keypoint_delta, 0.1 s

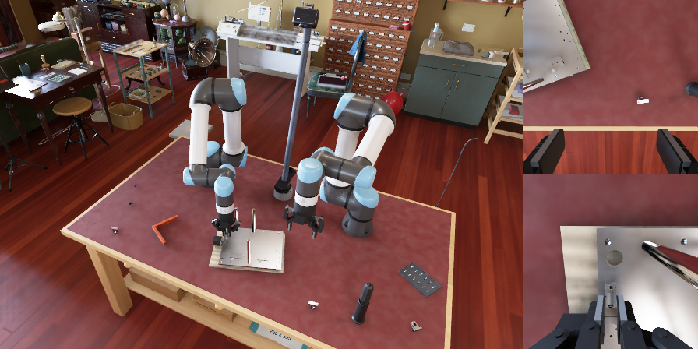R -138 1190 1108, 0 100 0, 100 0 -9, 11. L 163 939 888, -1 100 -1, 91 0 -42, 85. Camera 1252, 1 61 79, 100 -2 0

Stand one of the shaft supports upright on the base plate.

R500501500485500501515500499
